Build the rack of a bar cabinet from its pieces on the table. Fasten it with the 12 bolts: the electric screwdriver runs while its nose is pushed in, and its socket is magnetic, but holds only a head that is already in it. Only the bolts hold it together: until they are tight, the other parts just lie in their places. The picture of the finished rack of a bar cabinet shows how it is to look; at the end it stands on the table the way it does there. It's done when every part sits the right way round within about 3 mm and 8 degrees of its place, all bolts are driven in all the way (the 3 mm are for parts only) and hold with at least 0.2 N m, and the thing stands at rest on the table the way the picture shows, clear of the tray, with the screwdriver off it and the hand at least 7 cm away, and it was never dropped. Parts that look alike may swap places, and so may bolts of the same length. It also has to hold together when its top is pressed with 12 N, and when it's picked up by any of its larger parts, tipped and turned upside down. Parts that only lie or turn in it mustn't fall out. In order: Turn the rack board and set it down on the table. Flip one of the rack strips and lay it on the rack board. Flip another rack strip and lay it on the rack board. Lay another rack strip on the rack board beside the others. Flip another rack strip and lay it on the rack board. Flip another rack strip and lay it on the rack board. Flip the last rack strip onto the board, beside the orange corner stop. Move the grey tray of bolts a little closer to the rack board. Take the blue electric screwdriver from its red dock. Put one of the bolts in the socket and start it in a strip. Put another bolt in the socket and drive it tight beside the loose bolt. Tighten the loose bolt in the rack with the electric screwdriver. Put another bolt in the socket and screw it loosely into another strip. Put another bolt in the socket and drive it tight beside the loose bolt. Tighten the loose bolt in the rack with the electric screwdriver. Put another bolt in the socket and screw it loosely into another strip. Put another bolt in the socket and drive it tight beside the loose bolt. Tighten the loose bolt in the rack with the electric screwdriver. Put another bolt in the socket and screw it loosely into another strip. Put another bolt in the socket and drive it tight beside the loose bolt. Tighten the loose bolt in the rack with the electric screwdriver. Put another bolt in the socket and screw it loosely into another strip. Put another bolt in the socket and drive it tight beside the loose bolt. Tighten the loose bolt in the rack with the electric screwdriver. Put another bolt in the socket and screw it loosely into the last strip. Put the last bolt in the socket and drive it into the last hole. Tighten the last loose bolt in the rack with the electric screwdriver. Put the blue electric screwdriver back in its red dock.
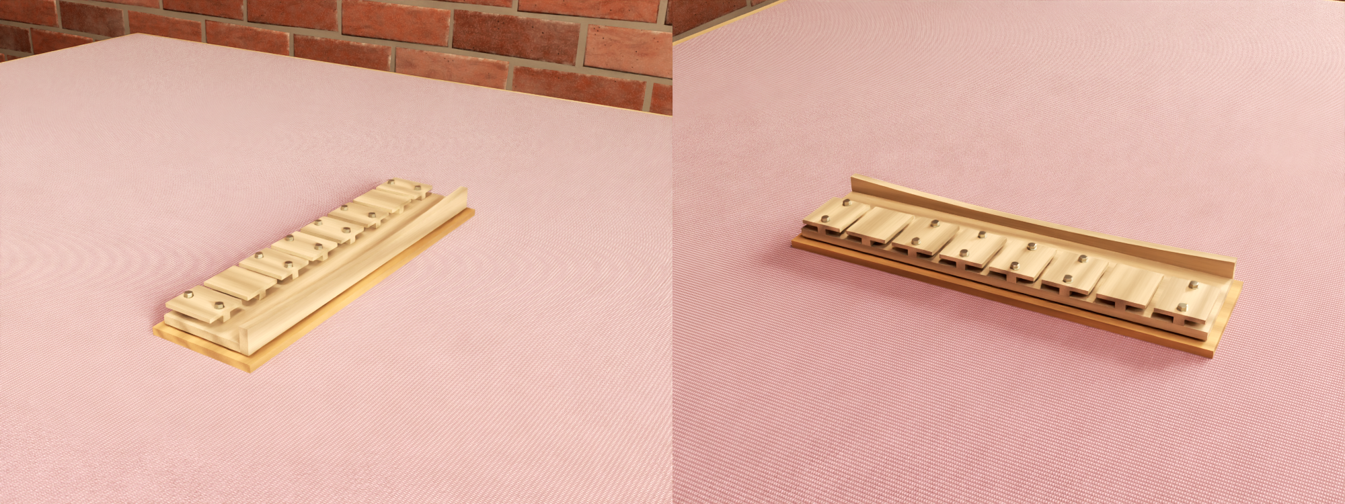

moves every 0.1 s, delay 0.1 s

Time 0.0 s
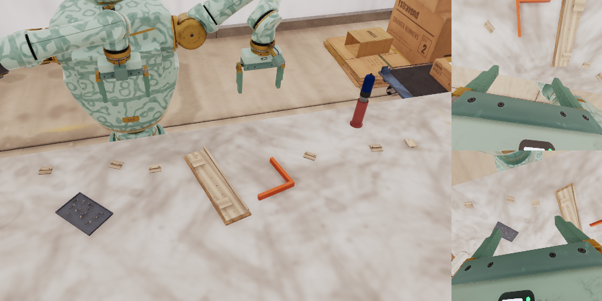C543 R428662479501600501597499522110e361613455 L525665497499600499403499478110e535605568

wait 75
R500498501e499495502 L500498501e496492501
R499491501e497482507 L499491501e486472501
R499482502499500500500e495470512 L499482502e480456501
R499478502e495466514 L499477502e481454499
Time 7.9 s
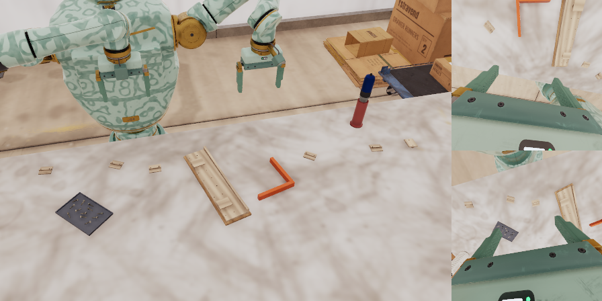C543 R428661479501600501597499522110e360610456 L525664497498600499403498478110e532599569

R500480501e495470512 L500480501499500500500e486462498
R500487499501500500500e496479508 L501487499e491473497
R500495498 L501495498500500500500
hold
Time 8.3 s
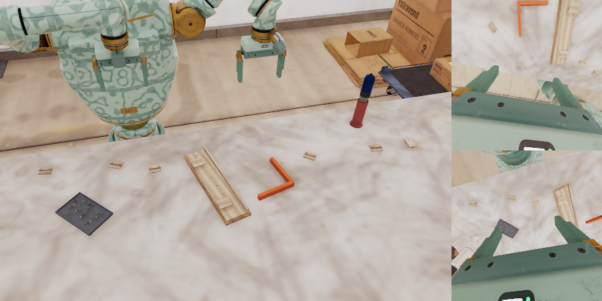C543 R428652480501600500597499522110e358597462 L525656497499600499403498478110e525583568

hold
hold
hold
hold
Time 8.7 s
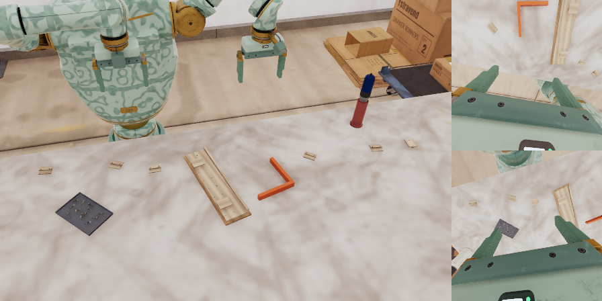C543 R428653479501600501597499522110e358597462 L525656497499600499403498478110e525582567

hold
hold
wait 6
B500502500
B498508500
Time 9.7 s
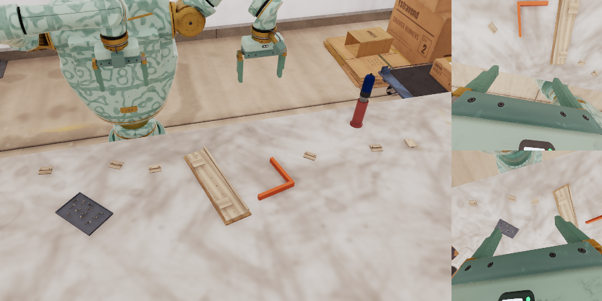C543 R428652479501600501597499522110e358597462 L525656497499600499403499478110e525582567

B497515500
B496522500
L501500501 B494528499
B493533499
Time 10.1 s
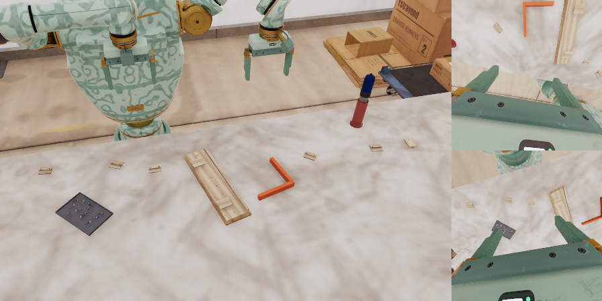C543 R433652482501600501597499522110e364597464 L530656499499600499403499478110e531582570

B492539499
B491543500
B490545500
B490546499
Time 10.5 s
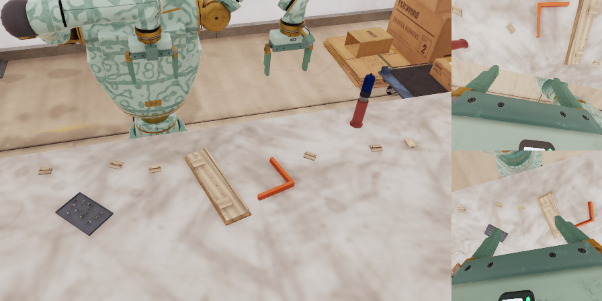C543 R451652490501600501597499522110e379597471 L548656507499600499403499478110e546582576

B491546499
B491545499
B491543499
B492540500
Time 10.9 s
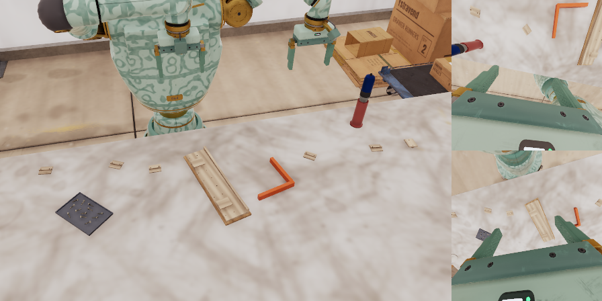C543 R469653498501600501598499522110e397597480 L566656515499600499402498478110e565582585

B492537500
B493532500
B495525500
B497518499
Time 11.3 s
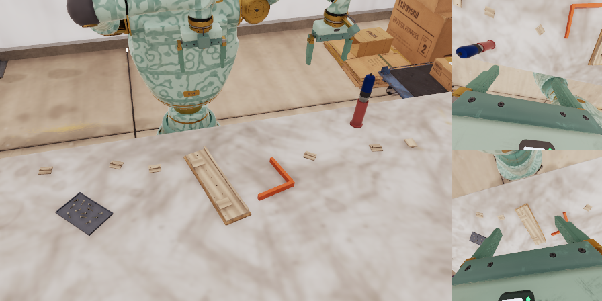C543 R483652505501600500598499522110e412597487 L580656522498600499402498478110e579582591

B498511499
hold
hold
hold
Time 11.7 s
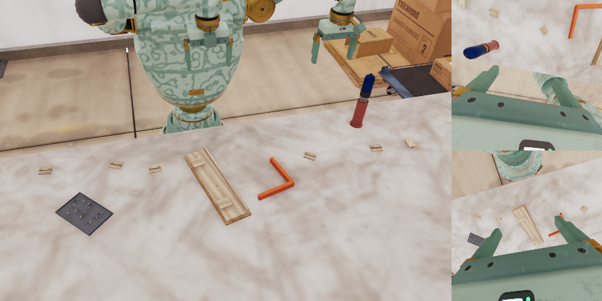C543 R487652506501600500598499522110e417597489 L583656523499600499402498478110e584582593

hold
hold
hold
hold
hold
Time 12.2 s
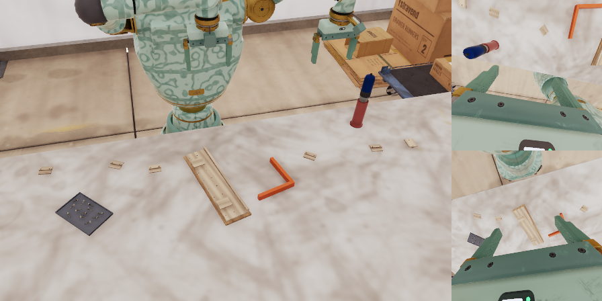C543 R486652506501600500598499522110e417597489 L583656523499600499402499478110e584582593

hold
hold
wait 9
R500504498
R500512491500499500500
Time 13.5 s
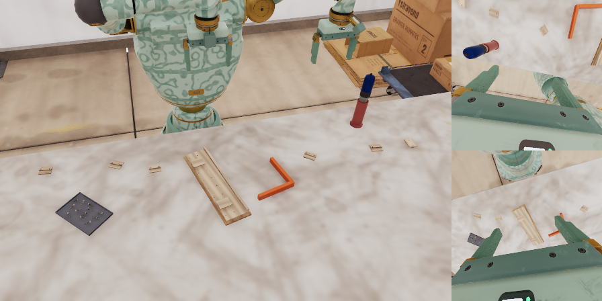C543 R486653506501600500598499522110e416597489 L583656523499600499402499478110e584582593

R500522484500497500500
R501532477500496500500
R502539473500496500500
R502540471500496500500
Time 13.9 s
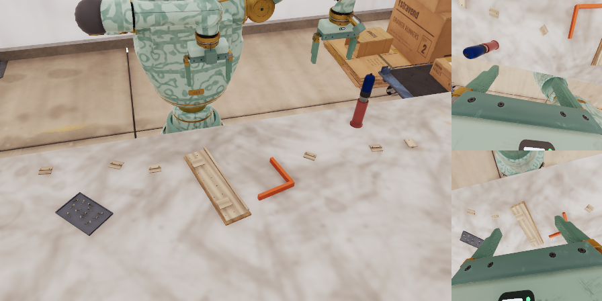C543 R487664498500600501597499526110e416602486 L583656523499600499402499478110e584582593

R502539470499496499500
R502540469499496499500
R502540469500496500500
R502541470500495500500
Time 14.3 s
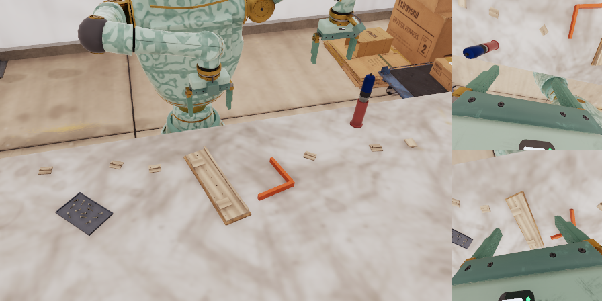C543 R488682485501600501595499532110e416612482 L583656523499600499402499478110e584582593

R502541471499495499500
R502540472499496499500
R502539472499496500500
R503539471499496500500
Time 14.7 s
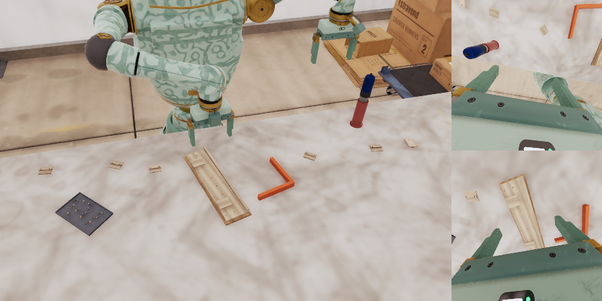C543 R488699472501600501592499538110e419623480 L583656523499600499402499478110e584582593

R503538472499496499500
R502535475499496499500
R500528479499497500500
R501518486499498500500
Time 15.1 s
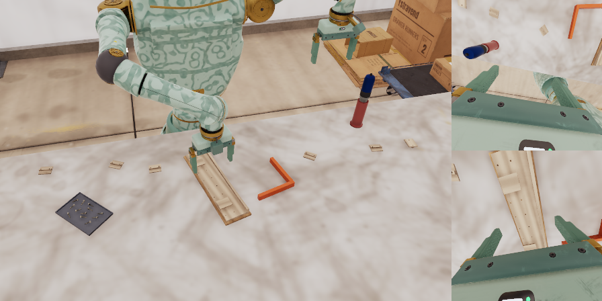C543 R489716461500600501590499544110e423634480 L583656523499600499402499478110e584582593

R501509492
hold
hold
hold
hold
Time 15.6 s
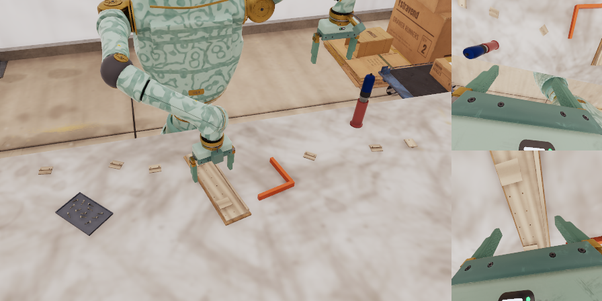C543 R490719458500600501589499545110e425638480 L583656523499600499402499478110e584582593

R500500500
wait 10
R501503501
R502510502
R503515502
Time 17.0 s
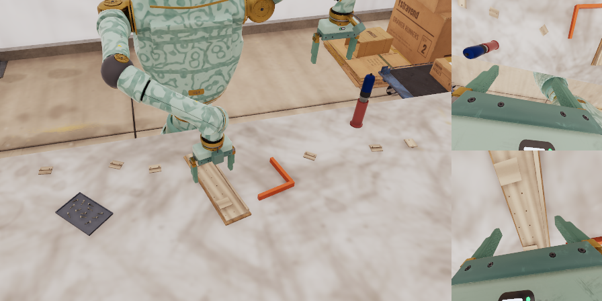C543 R490721458501600501589499545110e426639480 L583656523499600499402499478110e584582593

R503517502
R503517502
R502518501
R501515501
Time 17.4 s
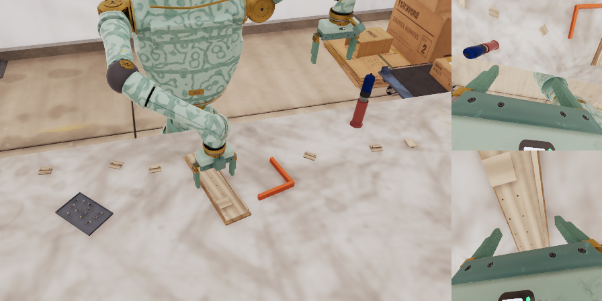C543 R491727459500600501589499545110e428643481 L583656523499600499402499478110e584582593

R499509501
R499504501
hold
hold
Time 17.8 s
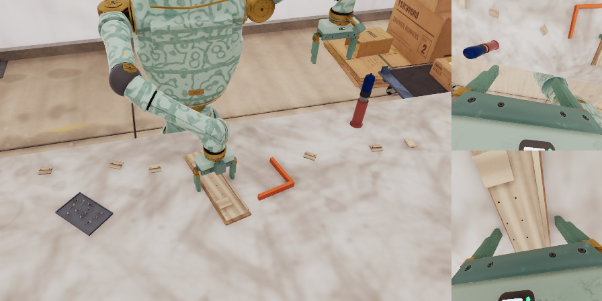C543 R491732459501600501589499545110e429646482 L583656523499600499402499478110e584582593

R500499500
hold
R500499500500500500460
R500500500500500500460
R500500500500500500460
R500500501500499500490
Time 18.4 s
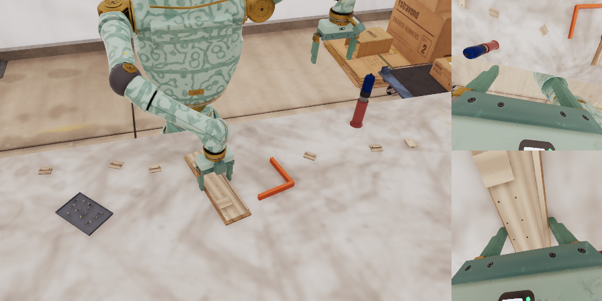C543 R491732459501600501589499545087e429647482 L583656523499600499402499478110e584582593

R500500501500499500490
R500500501500500500490
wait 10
R500499501
R500492501
R500483501500501500500
R500479503500507499500
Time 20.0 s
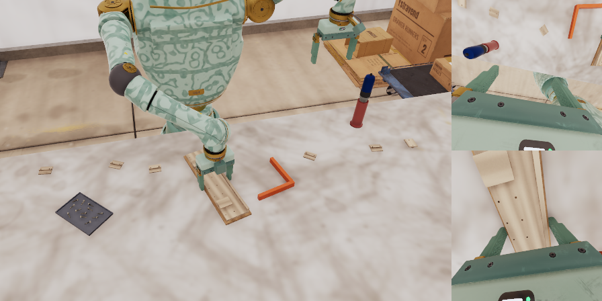C543 R491731459500600501589499545087e429646482 L583656523499600499402499478110e584582593

R499482507500515500500
R499488508500522500500
R500495507500527500500
R500498506500530500500
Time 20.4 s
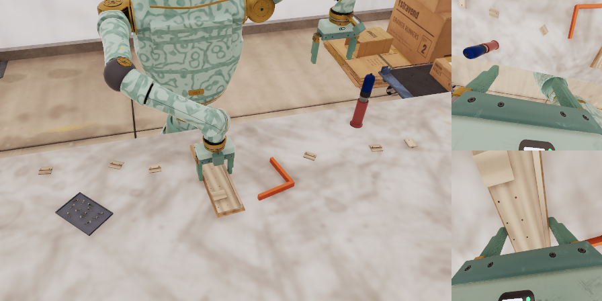C543 R491724461501600500597499526087e427641481 L583656523499600499402499478110e584582593

R499498506500530500500e496506500
R499498506500529500500
R500499506500530500500
R500499506500530500500
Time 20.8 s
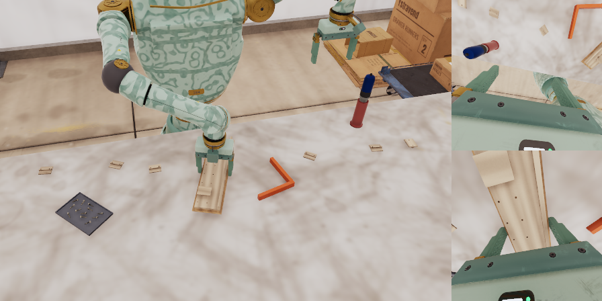C543 R491724464501600500598499481087e425643481 L583656523499600499402499478110e584582593

R500499507500529500500
R500499507500530499500
R500499506500530499500
R500499506501529500500
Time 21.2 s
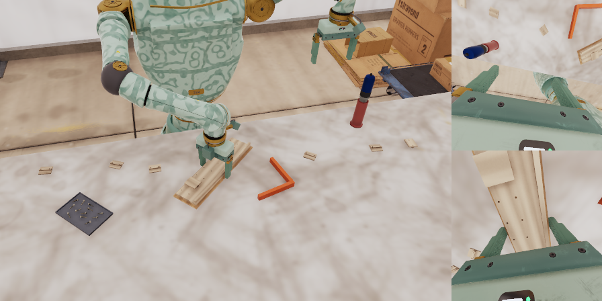C543 R491724467501600499579499439087e424645481 L583656523499600499402498478110e584582593

R500500506500529500500
R500500506500530500500
R500501507500529500500
R500506508500521500500
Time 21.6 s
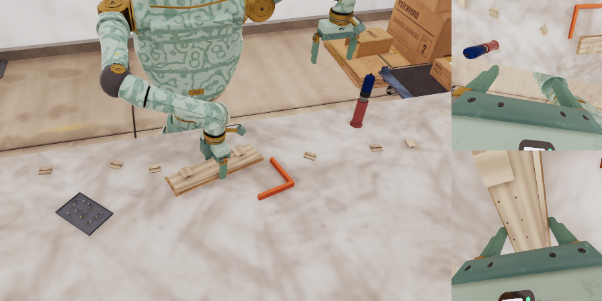C543 R491724469500600499544499410087e423647481 L583656523499600499402498478110e584582593

R500512509500513500500
R500513506500506500500
R500510502
R499506500
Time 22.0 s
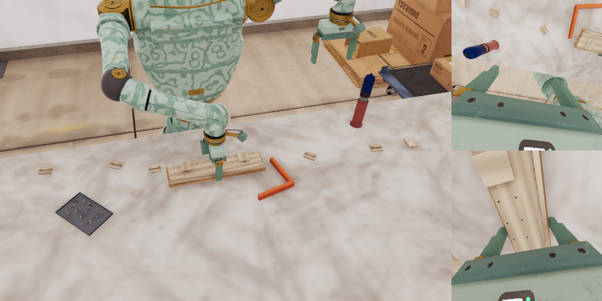C543 R491728472500600499523499403087e423651482 L583656523499600499402499478110e584582593

hold
hold
R500499501500501500500
hold
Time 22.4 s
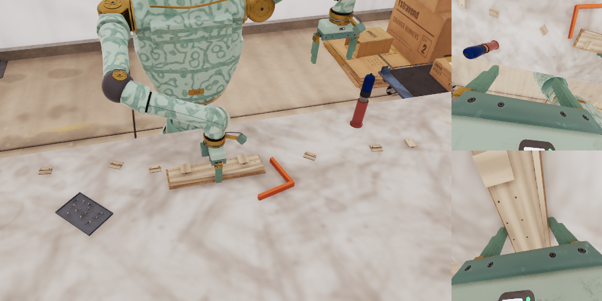C543 R491730472500600499523499403087e423652482 L583656523499600499402499478110e584582593

hold
R500498500
R500499500
R500502500
R500504500
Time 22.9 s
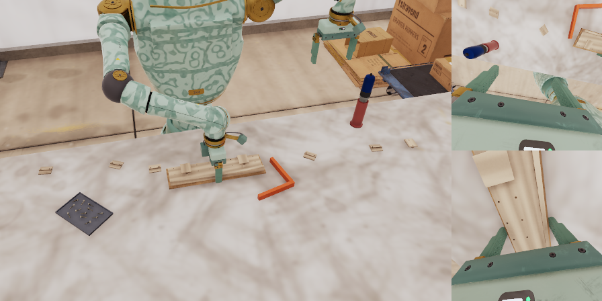C543 R491730472500600499522499402087e423652482 L583656523499600499402499478110e584582593

R500504500
hold
hold
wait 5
R500500501500500500517
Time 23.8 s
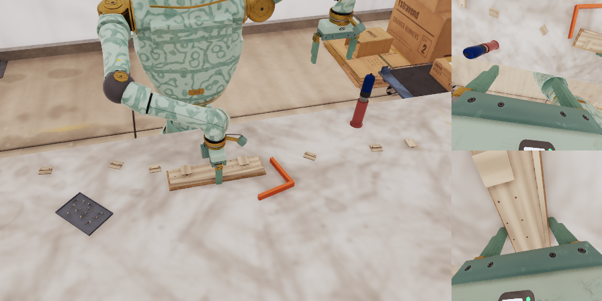C543 R491732472500600499522499402087e424653482 L583656523499600499402499478110e584582593

R500499501
hold
hold
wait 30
L502500502500498500500
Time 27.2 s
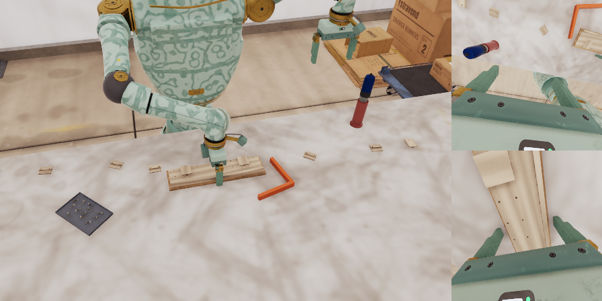C543 R491732472500600499522499402104e424653482 L583656523499600499402499478110e584582593

L505502503500495501500e506509505
L510504505499492502500e513518509
R500499500 L513507507499489503500e517524512
L515510508500486504500e519530512
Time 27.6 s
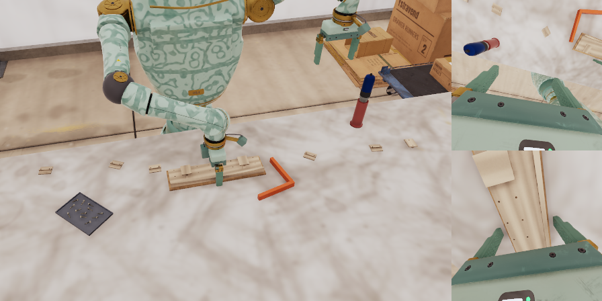C543 R491732472500600499522499402104e424653482 L586657524497600498405496470110e587586595

L516514508501484504500e521537510
L517519506501482504500e522544508
L515525504502481504500e523551505
L512529500503481505500e522556498
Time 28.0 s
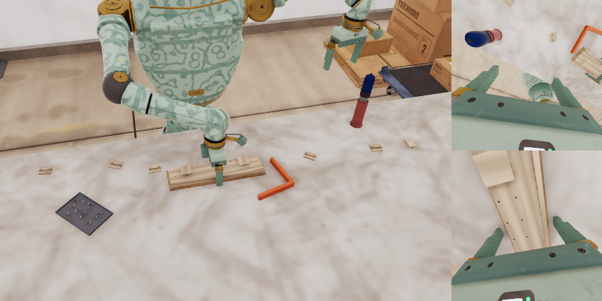C543 R491732472500600499522499402104e424653482 L593664527491600497416491447110e596602600

L508532495503482504500e518558491
L503535489504483503500e514561484
L497535482505484501500
L492533475505486500500e505558467
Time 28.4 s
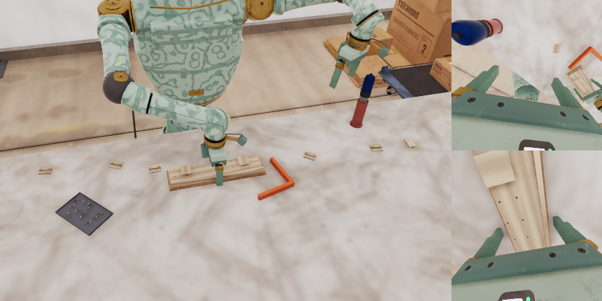C543 R491732472500600499522499402104e424653482 L596679524485599500434489426110e604627597

L488529470503488498500
L483524466502490496500
L480520464502491495500e491539457
L479514462500492494500
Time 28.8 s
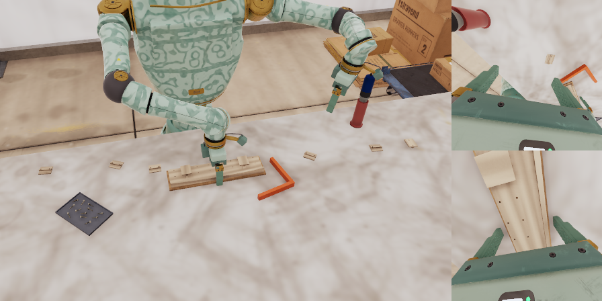C543 R491732473500600499522499402104e424653482 L591690512487599502446495416110e604649581

L478508464499493494500e487525460
L479503469498495494500
L481501473498496495500e487514470
L486500479498497496500
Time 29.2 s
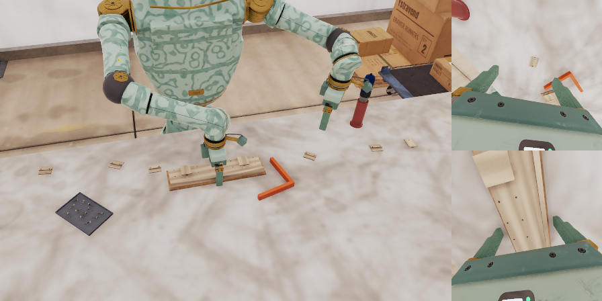C543 R491732472500600499522499402104e424653482 L581694495496600501455499411110e599660563

L490499487498498497500
L494499494
hold
L500499500
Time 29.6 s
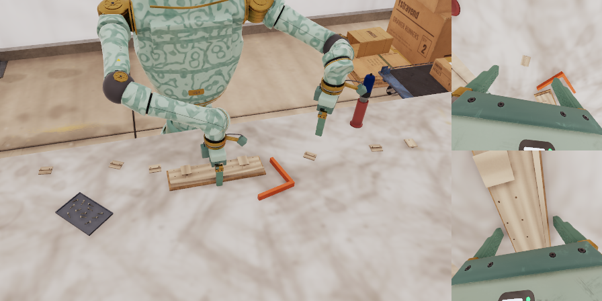C543 R491732472500600499522499402104e424653482 L578694490499600499458499409110e596662556

Le498504500
hold
hold
hold
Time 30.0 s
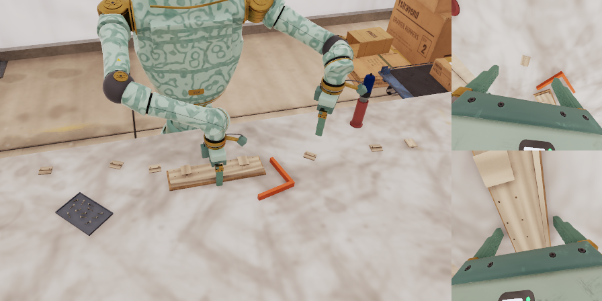C543 R491732472500600499522499402104e424653482 L578694490499600499458499409110e595663556

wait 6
L500500501500500500460
R500496501 L500504500500500500460
R499492501 L500509500500500499460e501501502
R499484501 L500517500500500499460e502501505
